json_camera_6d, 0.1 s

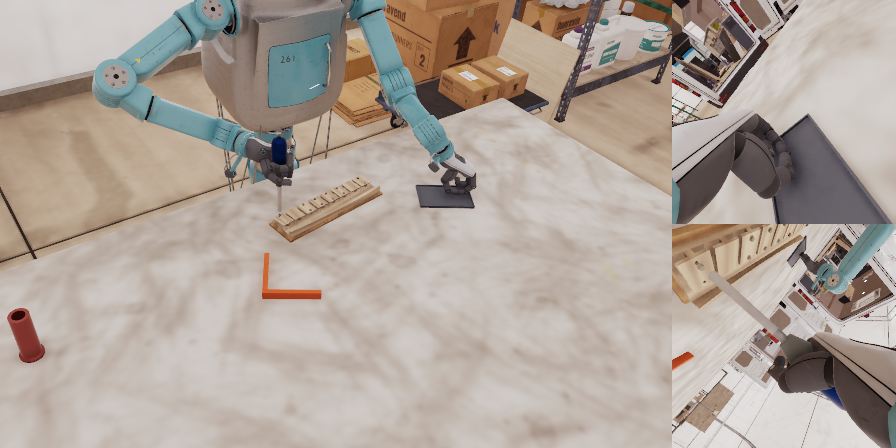R -121 -102 1491, 27 64 -72, 96 -15 23, 0, tips 36 63 103, 20 35 71, 5 34 71. L 334 -81 1791, -6 77 64, -99 4 -14, 0, tips 17 -40 105, 19 -53 107, 7 -43 72. Base. Camera 1060, 6 -77 -64
{"right": {"position": [-0.121, -0.102, 1.491], "rotation": [-0.037, 0.755, 0.655, 0.962, -0.149, 0.227], "gripper": 0.000, "thumb": [0.036, 0.063, 0.103], "index": [0.020, 0.035, 0.071], "middle": [0.005, 0.034, 0.071]}, "left": {"position": [0.334, -0.081, 1.791], "rotation": [0.131, 0.639, -0.758, -0.990, 0.039, -0.138], "gripper": 0.000, "thumb": [0.017, -0.040, 0.105], "index": [0.019, -0.053, 0.107], "middle": [0.007, -0.043, 0.072]}, "base": [0.000, 0.000, 0.000]}

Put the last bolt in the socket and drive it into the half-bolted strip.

{"right": {"position": [-0.121, -0.102, 1.491], "rotation": [-0.039, 0.751, 0.660, 0.962, -0.149, 0.227], "gripper": 0.000, "thumb": [0.035, 0.066, 0.102], "index": [0.022, 0.046, 0.056], "middle": [0.006, 0.044, 0.058]}, "left": {"position": [0.333, -0.080, 1.792], "rotation": [0.130, 0.642, -0.756, -0.990, 0.036, -0.140], "gripper": 0.000, "thumb": [0.018, -0.042, 0.105], "index": [0.019, -0.051, 0.106], "middle": [0.007, -0.043, 0.068]}, "base": [0.000, 0.000, 0.000]}
